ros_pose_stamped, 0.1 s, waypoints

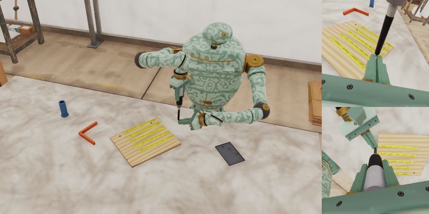R 539 -129 292, 0 0 -100, 89 -46 0, 30. L 541 -117 127, -17 -90 -41, -98 19 -1, 2. Base. Camera 1832 58 1240, -77 -17 -61, -22 98 0
right_pose: {position: {x: 0.5386, y: -0.1295, z: 0.2923}, orientation: {x: -0.854, y: -0.521, z: -0.002, w: 0.001}}
right_gripper: {position: 0.0304}
left_pose: {position: {x: 0.5406, y: -0.1175, z: 0.1272}, orientation: {x: 0.533, y: -0.648, z: 0.349, w: 0.417}}
left_gripper: {position: 0.0019}
base: {forward: 0.0000, left: 0.0000, turn_left: 0.000}

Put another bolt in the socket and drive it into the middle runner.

right_pose: {position: {x: 0.5377, y: -0.1291, z: 0.2934}, orientation: {x: -0.854, y: -0.521, z: 0.001, w: 0.006}}
right_gripper: {position: 0.0207}
left_pose: {position: {x: 0.5410, y: -0.1173, z: 0.1265}, orientation: {x: 0.534, y: -0.647, z: 0.349, w: 0.417}}
left_gripper: {position: 0.0000}
base: {forward: 0.0000, left: 0.0006, turn_left: 0.000}
